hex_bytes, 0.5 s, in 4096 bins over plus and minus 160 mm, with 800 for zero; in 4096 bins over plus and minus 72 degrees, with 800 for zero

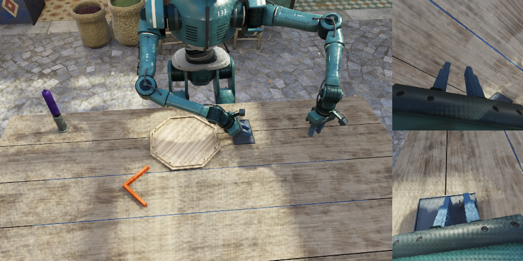R 234 1020 908, 75 65 15, 20 0 -98, 24. L 499 951 845, 0 100 0, -90 0 -43, 30. Base. Camera 1064, 0 75 67, 100 0 0

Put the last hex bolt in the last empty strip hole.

7CF800829800800800E64800800800800800800BA4800800800
